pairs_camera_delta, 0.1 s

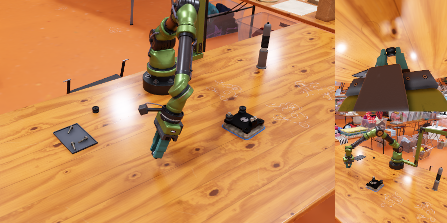R -34 124 1219, -33 84 43, 29 52 -80, 25. Camera 815, 1 -84 -54

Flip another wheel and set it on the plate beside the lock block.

position x=+21 y=-3 z=+3 rotation rx=+2.3 ry=+5.9 rz=-6.3 grip=-25
